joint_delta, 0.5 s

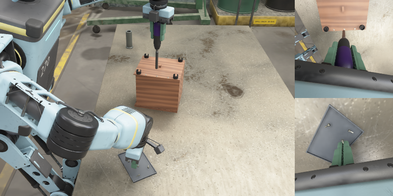R joints 102 41 -119 101 -95 60 74, 422 -227 39, -10 3 -99, -22 -98 0, 2. L joints 115 30 -78 90 -83 106 -56, 500 144 373, 0 1 -100, 88 -47 -1, 30. Torso joints 471. Base. Camera 485 -937 881, -2 80 -60, 100 2 0

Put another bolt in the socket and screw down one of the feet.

R502501501503502503501499 L502498502498501502500470 B500500500
